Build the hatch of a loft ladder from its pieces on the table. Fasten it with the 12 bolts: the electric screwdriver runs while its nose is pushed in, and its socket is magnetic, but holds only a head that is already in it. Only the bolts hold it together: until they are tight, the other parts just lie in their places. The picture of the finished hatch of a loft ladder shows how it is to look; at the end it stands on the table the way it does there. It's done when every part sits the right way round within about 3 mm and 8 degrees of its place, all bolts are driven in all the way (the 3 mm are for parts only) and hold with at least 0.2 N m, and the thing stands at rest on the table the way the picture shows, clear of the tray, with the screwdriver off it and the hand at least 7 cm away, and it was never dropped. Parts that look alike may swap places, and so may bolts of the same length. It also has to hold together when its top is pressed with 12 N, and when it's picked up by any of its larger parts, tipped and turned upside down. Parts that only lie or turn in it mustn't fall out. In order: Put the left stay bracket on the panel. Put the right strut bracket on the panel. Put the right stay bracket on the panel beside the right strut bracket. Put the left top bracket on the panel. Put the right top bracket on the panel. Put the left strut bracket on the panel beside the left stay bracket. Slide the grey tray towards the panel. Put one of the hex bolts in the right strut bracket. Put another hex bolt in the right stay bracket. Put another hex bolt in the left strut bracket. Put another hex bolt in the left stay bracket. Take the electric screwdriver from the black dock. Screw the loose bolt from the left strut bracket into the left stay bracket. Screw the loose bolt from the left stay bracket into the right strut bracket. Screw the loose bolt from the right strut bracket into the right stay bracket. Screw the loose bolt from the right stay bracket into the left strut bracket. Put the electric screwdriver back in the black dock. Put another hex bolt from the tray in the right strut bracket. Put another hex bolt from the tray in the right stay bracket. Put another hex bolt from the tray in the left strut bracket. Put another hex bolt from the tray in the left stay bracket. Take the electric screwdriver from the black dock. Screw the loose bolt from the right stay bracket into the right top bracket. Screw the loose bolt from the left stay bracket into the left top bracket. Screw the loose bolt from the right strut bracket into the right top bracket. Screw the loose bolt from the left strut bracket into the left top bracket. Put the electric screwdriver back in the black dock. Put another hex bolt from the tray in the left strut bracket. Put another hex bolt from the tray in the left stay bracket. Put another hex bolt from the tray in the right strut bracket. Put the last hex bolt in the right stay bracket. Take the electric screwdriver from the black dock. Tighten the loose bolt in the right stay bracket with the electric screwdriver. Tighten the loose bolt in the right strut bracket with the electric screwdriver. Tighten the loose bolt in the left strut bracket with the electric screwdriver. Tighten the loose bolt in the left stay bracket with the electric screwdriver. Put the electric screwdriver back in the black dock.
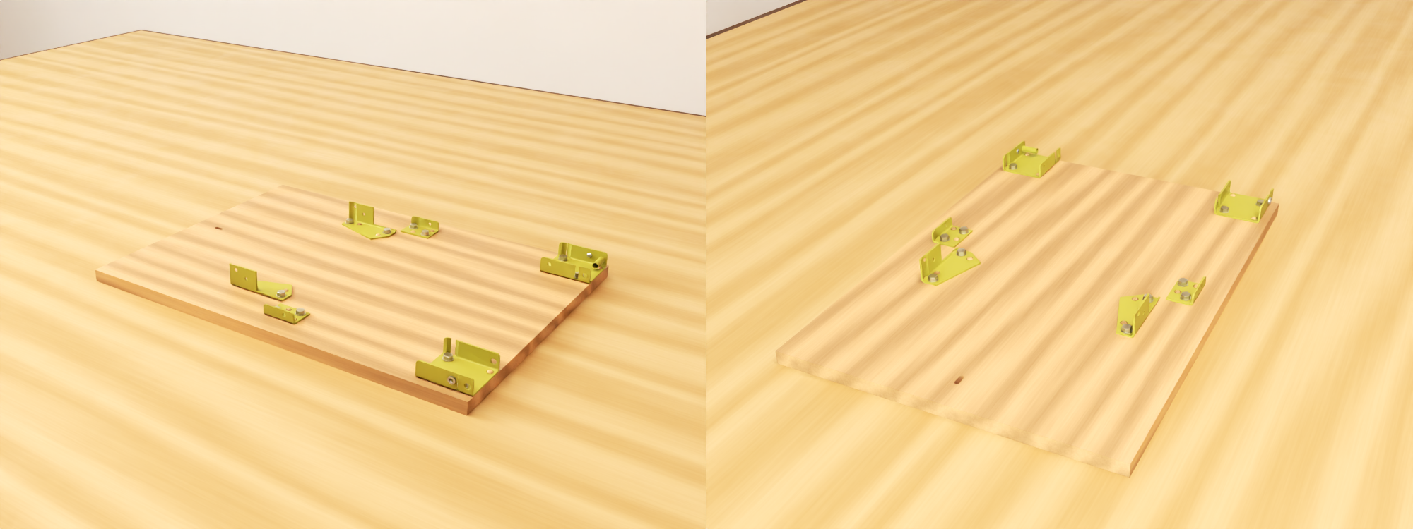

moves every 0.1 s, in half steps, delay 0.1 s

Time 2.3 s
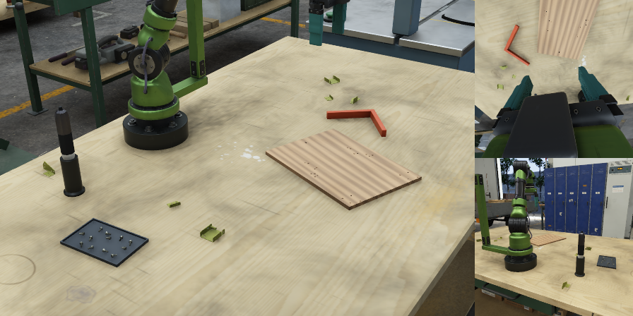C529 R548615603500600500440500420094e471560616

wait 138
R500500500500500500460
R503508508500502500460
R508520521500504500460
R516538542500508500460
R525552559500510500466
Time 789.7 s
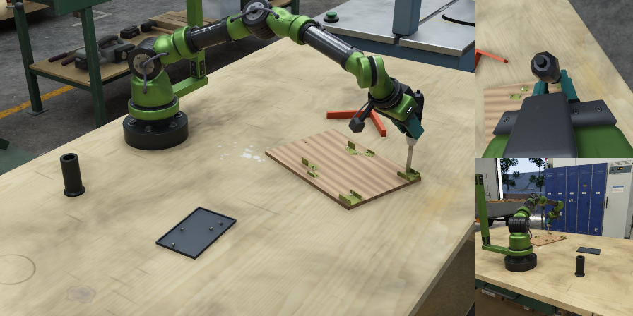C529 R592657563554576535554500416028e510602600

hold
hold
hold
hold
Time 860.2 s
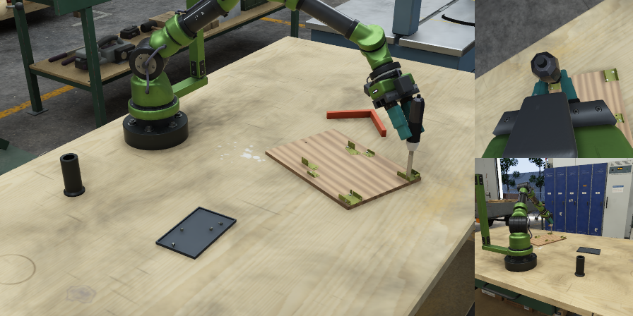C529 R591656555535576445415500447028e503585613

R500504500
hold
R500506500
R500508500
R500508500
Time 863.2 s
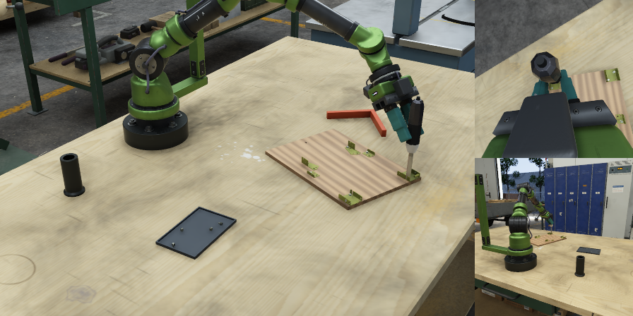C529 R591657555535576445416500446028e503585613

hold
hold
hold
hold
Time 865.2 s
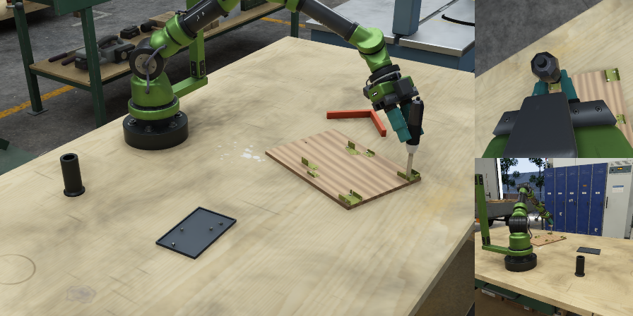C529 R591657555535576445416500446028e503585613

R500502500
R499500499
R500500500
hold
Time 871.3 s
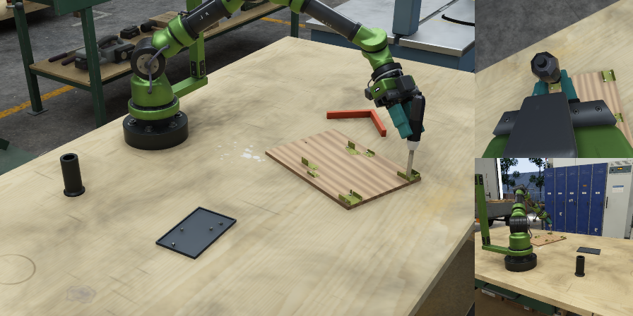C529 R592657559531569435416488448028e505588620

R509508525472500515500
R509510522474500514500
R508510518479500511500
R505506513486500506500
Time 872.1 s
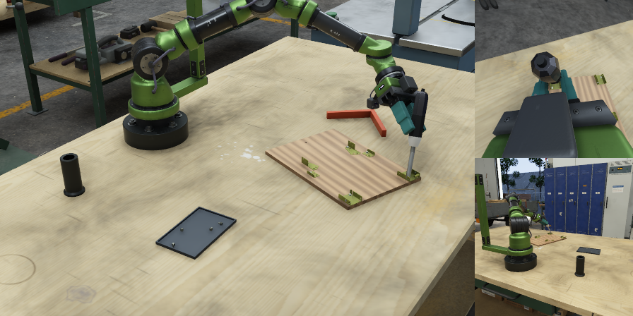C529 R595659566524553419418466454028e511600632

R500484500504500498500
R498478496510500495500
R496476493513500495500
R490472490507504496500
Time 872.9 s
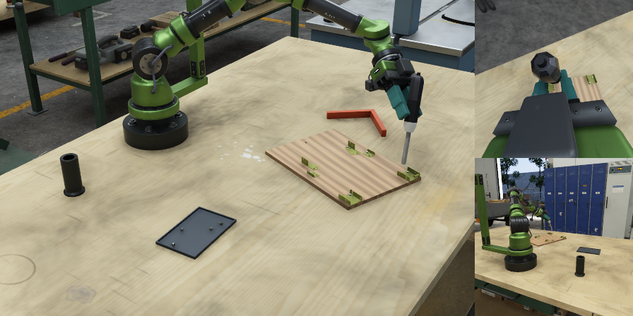C529 R589646562521558421414473457028e507591630

R442426471498522496500
R432444464497524494500
R422462460497528494500
R414482460497532494500
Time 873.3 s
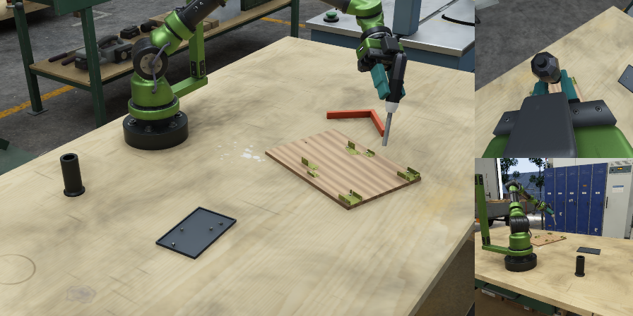C529 R575632554509556418407476473028e500582630

R407496462497534494500
R404500465497534494500
R403500466498534493500
R401500468498534493500
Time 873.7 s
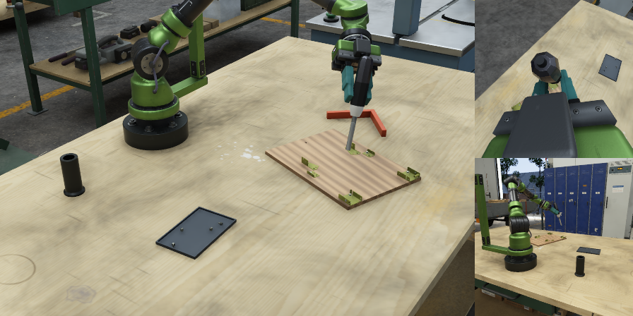C529 R555631546491555417402480498028e495577630

R401500471498534493500
R400498472498534493500
R399498471498534493500e475478485
R397496475498534493500
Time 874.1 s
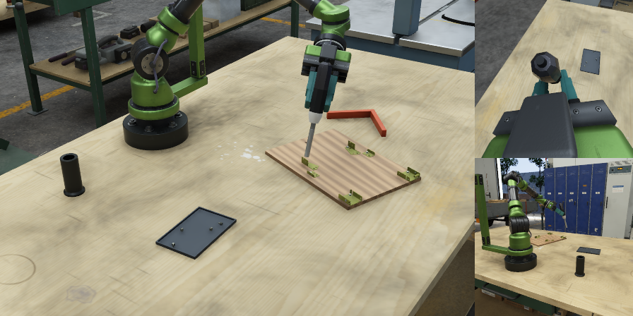C529 R532631540473555421404486523028e491572630

R397496481498534493500
R399496482498534493500
R402496476500532494500
R407496465500528494500
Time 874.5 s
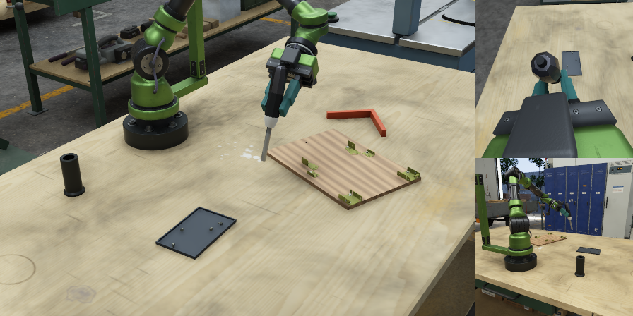C529 R510630535457557430412492547028e485568627

R411498455500526494500
R413498446500524494500
R413498443501522496500
R415498442500520497500
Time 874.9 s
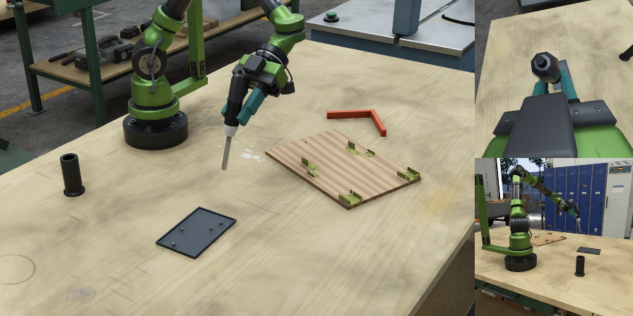C529 R490630524447559439423495563028e482566621

R413496446498520496500
R411496458500522494500
R407496473500526494500
R402498496498530493500
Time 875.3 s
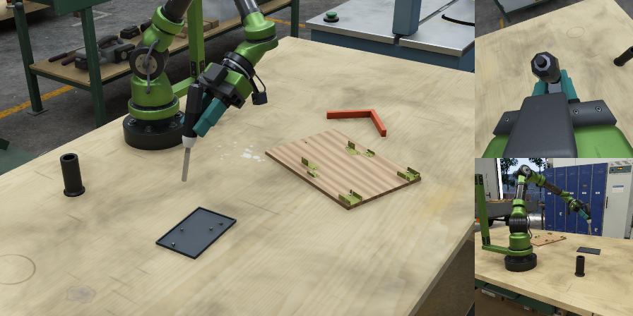C529 R471630514440561449434498575028e481566612

R400498516498534493500
R399498526501536493500
R399500532501538493500
R399502540500538492500
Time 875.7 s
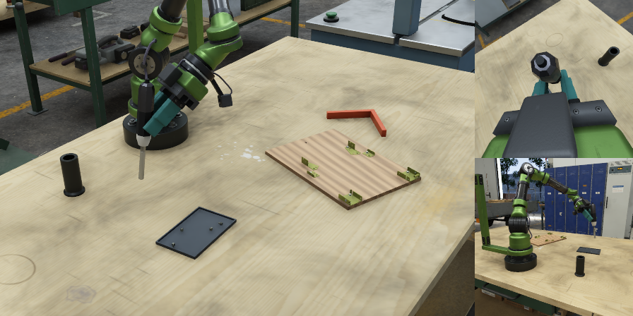C529 R448630517432565466456501590028e477564609

R402500546501538493500
R407500550501538493500
R411498554501540493500
R414498562501542493500
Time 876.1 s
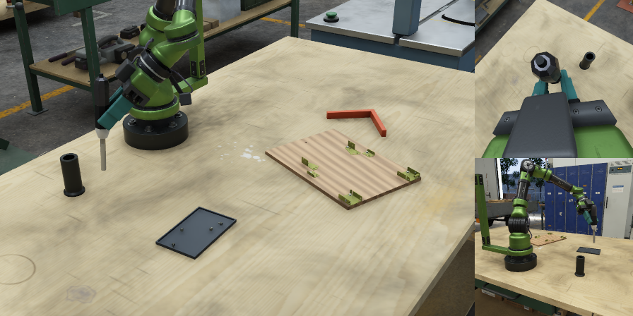C529 R427630528430570487484502599028e470561608

R417498568500542492500
R423498573500542492500
R432500573503540491500
R444502565503536494500
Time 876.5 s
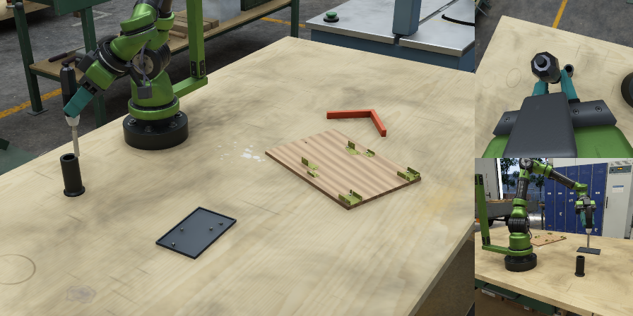C529 R409630543434575509516502599028e462558608

R458502554501530496500
R476500532501518499500
R489500512
R497500503500502500500
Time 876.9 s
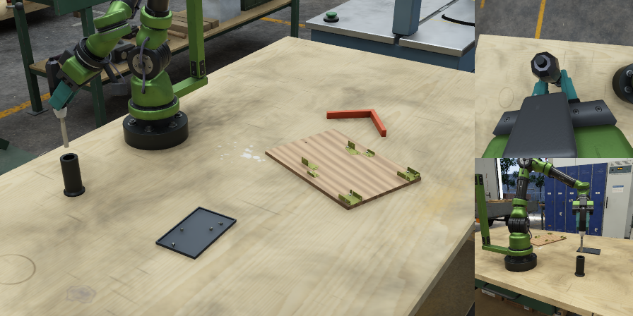C529 R402631553439576522534500594028e458557609

R500498500
hold
hold
hold
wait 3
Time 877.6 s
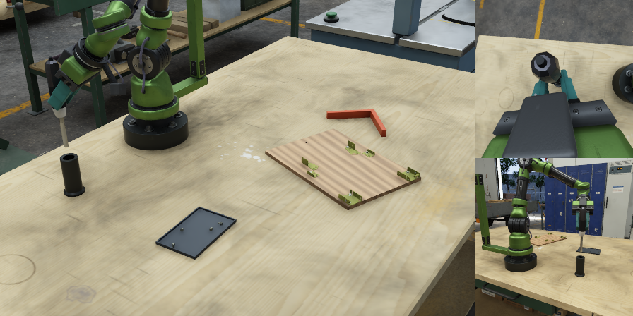C529 R401631553439577522534500594028e458557609

R500500500501500501500
hold
R500498500
hold
hold
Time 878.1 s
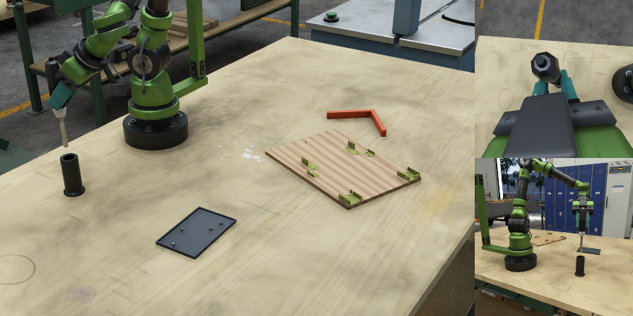C529 R401631553439576522534500594028e459557609

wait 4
R500500500
R503506500
R503512500
R503518500
R501522499
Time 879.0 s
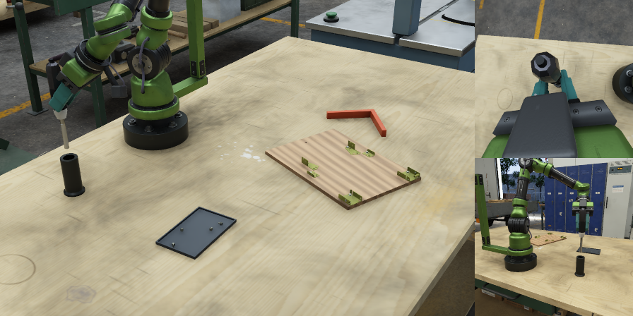C529 R402632553439576522534500594028e459557608

R500526500
R500532500
R500538500
R499542499
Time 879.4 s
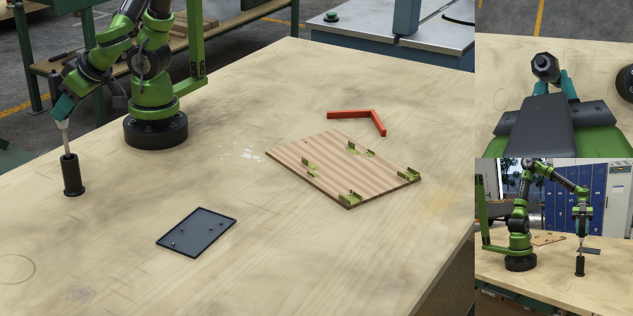C529 R402638553439576522534500594028e462559605

R500544500
R501542499
R501538499
R501534501
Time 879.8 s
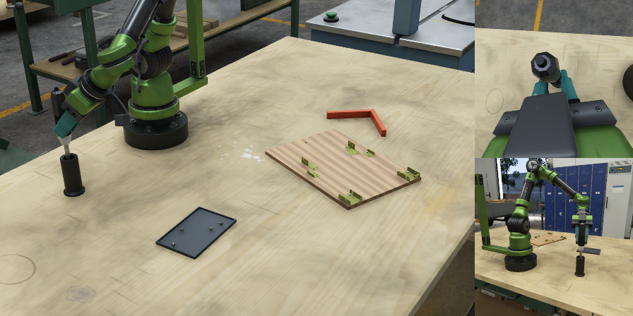C529 R402648553439576522534500594028e466562598

R501528501
R501522501
R501516499
R501512499
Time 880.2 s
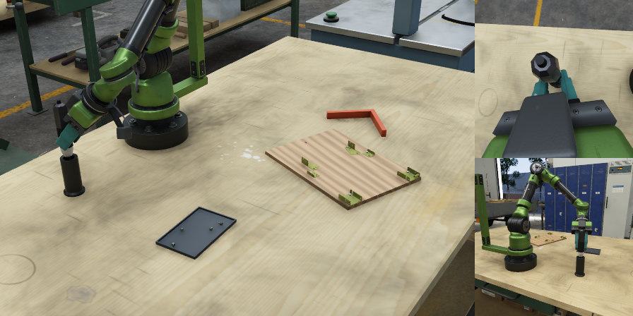C529 R402655553439576522534500594028e469564594

R500510500
R500508500
R500504500
R500502500
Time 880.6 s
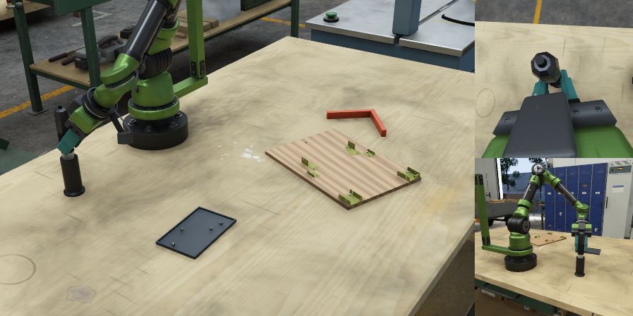C529 R402657553439576522534500594028e469565592

R500502500
R500502500
hold
hold
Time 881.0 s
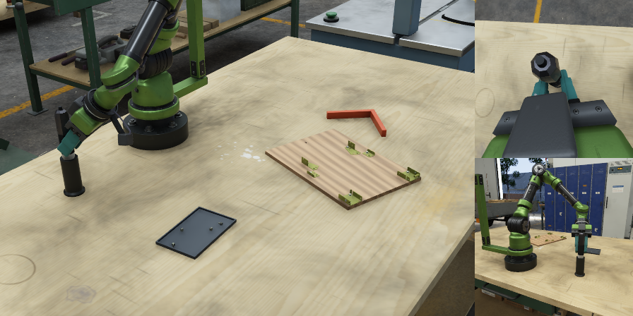C529 R402658553439576522534500594028e470566592

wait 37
R500502500500500500522
hold
hold
hold
hold
hold
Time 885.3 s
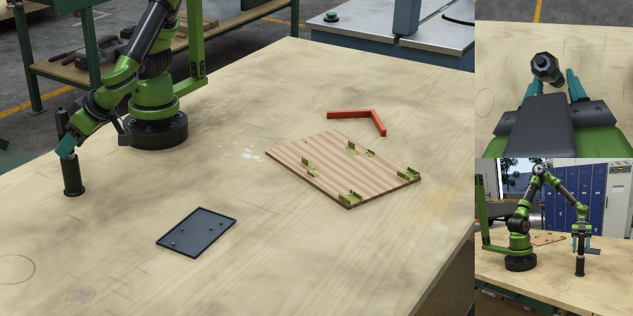C529 R402658553439576522534500594050e470566591

hold
R503500500
R508498497
R518498492
R531496488
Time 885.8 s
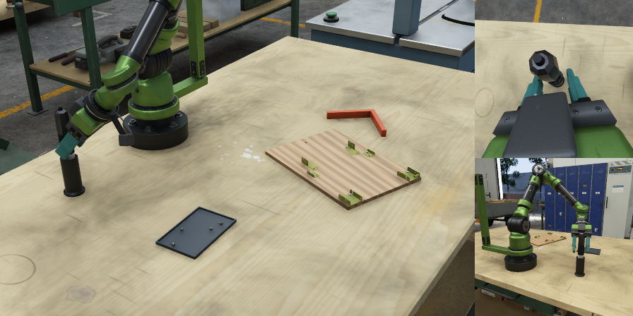C529 R403658553439576522534500594050e470566592

R545492484
R555492480
R561494475500502497500
R567498470497506494461
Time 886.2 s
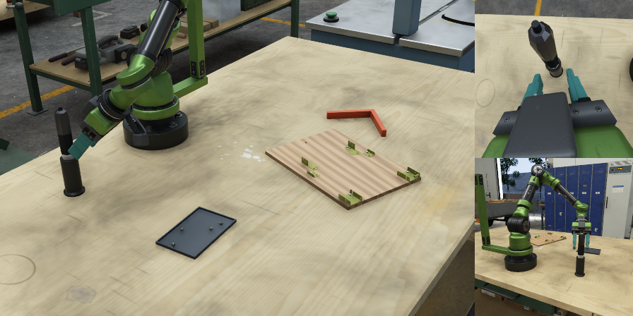C529 R412657549439576522534500594050e473566593

R572508458495512490500
R576520451495518487500
R578528452494520486500
R581532458492520485500
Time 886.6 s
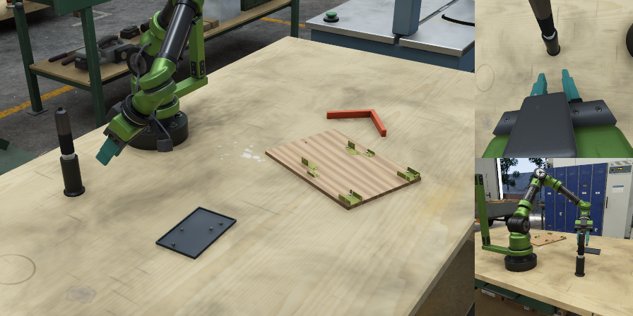C529 R428658540446580525542500591026e477571590

R585532462491520483500
R587532463491520483500
R587530463490520485500
R584528463488520486500
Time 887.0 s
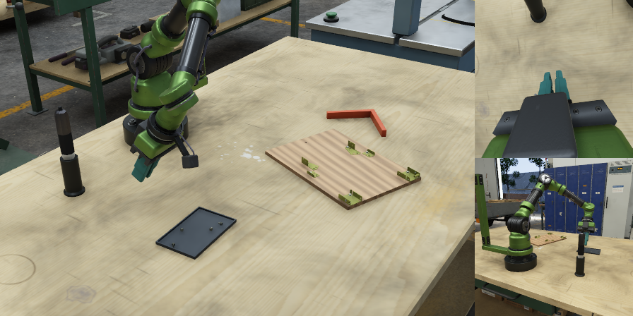C529 R446665532460587527556500583011e481577583

R588524465488520486500
R589522466488520486500e511520485
R591524467488518486500
R585528470488518489500
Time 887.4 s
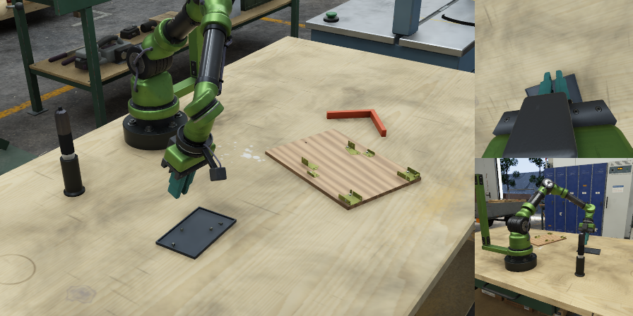C529 R466671524473593525568500574011e485583579

R573528478490516490500
R556526484491512492500
R532518492494506495500
R513508498
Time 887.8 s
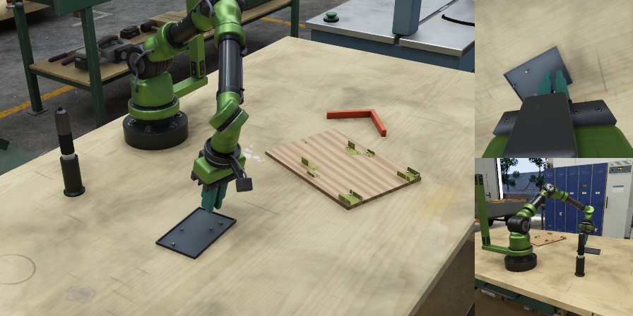C529 R482677519482596521576500565011e488588577

R503502500
hold
hold
hold
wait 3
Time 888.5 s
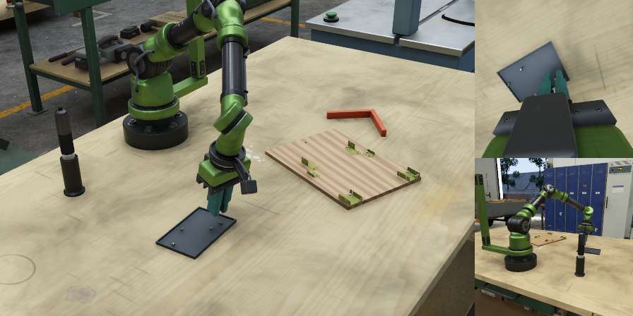C529 R483678518483597520576500565011e489589577

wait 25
R501502499504500504500
R501502499509500508500
R500504500519500515500
R501506499526500522500
R500510497531500526500
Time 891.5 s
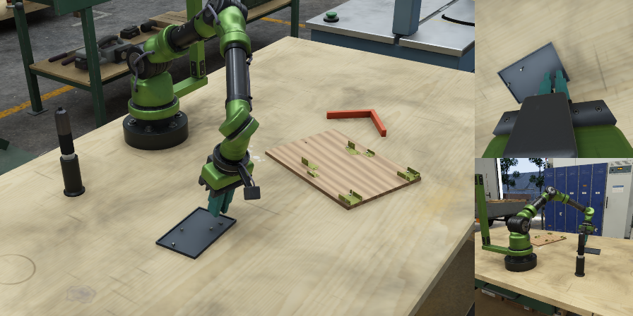C529 R484678518477594527576500565011e490594574

R501510499533500529500
R500510497532500527500
R501510499528500523500
R501510499519500515500
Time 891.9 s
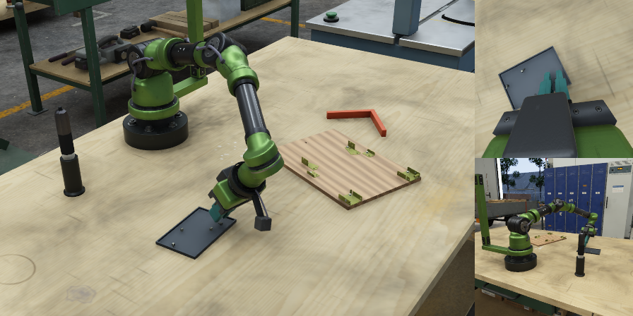C529 R484680517459578547576500565011e488613562

R503512500512502508500
R501510501
R501508501
hold
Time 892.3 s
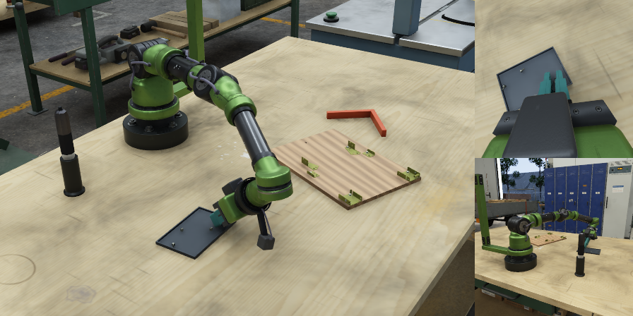C529 R484682517454569555577500564011e484625557

hold
hold
hold
hold
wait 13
